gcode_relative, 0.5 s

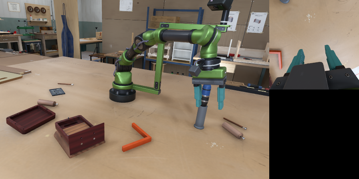R 322 512 209, 0 19 -98, 19 96 19, 60. Camera 928 512 450, -85 -39 -35, -44 90 5

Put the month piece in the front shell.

G91 G1 X-0.9 Y0.7 Z-0.4 A0.0 B0.0 C0.0 S56.4
